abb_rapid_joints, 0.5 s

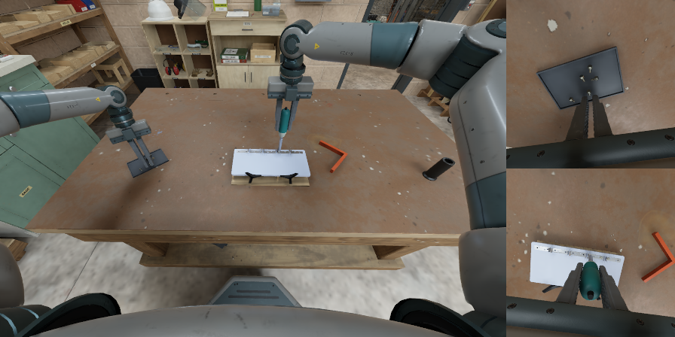R joints 105 24 -100 88 -77 87 -118, 651 -98 175, 0 0 -100, 1 -100 0, 32. L joints 98 53 -117 77 -66 83 48, 594 441 26, -27 -16 -95, 51 -86 0, 9. Torso joints 597. Base. Camera 133 3 557, 64 1 -77, 2 -100 0
T_ROB_R: MoveAbsJ [104.6,23.9,-99.8,88.4,-77.1,86.6,-117.5], vmax, fine, tool0;
T_ROB_R: g_MoveTo 32.3;
T_ROB_L: MoveAbsJ [98.4,53.0,-117.4,76.7,-65.8,82.9,48.2], vmax, fine, tool0;
T_ROB_L: g_MoveTo 9.2;
Set_torso [597.0];
Set_base [0.0,0.0,0.0];

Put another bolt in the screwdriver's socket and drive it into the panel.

T_ROB_R: MoveAbsJ [103.5,24.0,-100.3,88.9,-78.1,85.6,-117.2], vmax, fine, tool0;
T_ROB_R: g_MoveTo 0.4;
T_ROB_L: MoveAbsJ [96.1,52.8,-116.8,76.2,-66.6,81.5,47.9], vmax, fine, tool0;
T_ROB_L: g_MoveTo 9.6;
Set_torso [608.3];
